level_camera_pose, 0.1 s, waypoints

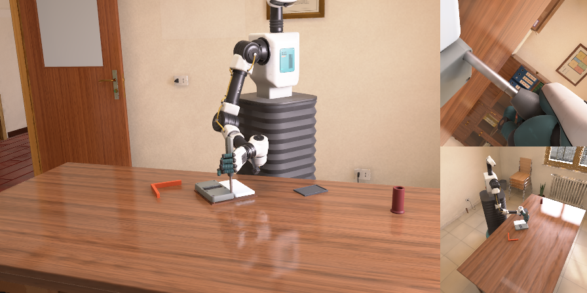R -43 519 1691, -99 12 -8, 10 15 -98, 0, tips 35 64 103, 20 38 68, 5 36 68, -9 33 64, -22 31 61. Base. Camera 653, -1 25 97, 100 4 0
R489630673401512492510515402000t500500500i500500500m500500500r500500500l500500500 B500500500

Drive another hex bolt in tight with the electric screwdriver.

R489631673401512492510515402000t500501499i501508492m500509490r499510488l501508487
